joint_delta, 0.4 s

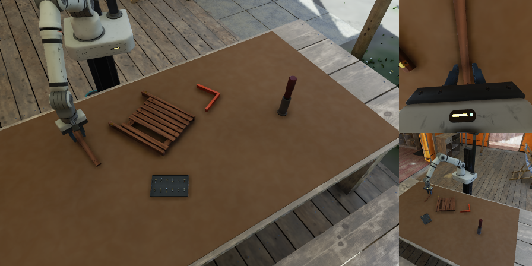R joints 11 53 87 0 40 -33, 660 -117 795, 0 0 -100, 39 -92 0, 32. Torso joints 495. Base. Camera 1590 142 1849, -59 18 -78, 29 96 1

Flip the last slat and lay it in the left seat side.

R500519496500485500499 B500500500
